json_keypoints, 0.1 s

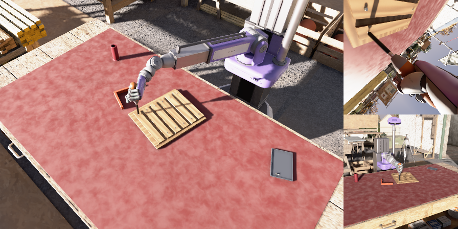R 883 -234 167, 86 -50 -12, 46 85 -23, 0, tips 36 66 101, 19 32 74, 5 29 74, -8 26 68, -20 28 67. Base. Camera 1391 502 1092, -48 -41 -77, -64 77 0
{"arm": {"points": [780.5, -173.8, 182.0, 878.9, -242.3, 169.8, 888.1, -225.2, 165.2], "thumb": [36.1, 65.8, 101.3], "index": [19.2, 31.7, 73.5], "middle": [4.9, 28.9, 73.9], "ring": [-8.5, 26.0, 68.3], "little": [-20.0, 27.5, 67.5]}, "base": [0.0, 0.0, 0.000]}

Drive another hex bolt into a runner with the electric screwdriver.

{"arm": {"points": [778.7, -172.0, 182.5, 877.2, -240.3, 170.6, 886.4, -223.2, 165.8], "thumb": [34.1, 68.6, 100.0], "index": [20.1, 31.2, 66.5], "middle": [4.7, 28.9, 72.0], "ring": [-8.1, 27.0, 57.3], "little": [-16.9, 28.6, 52.5]}, "base": [0.1, 0.1, 0.000]}
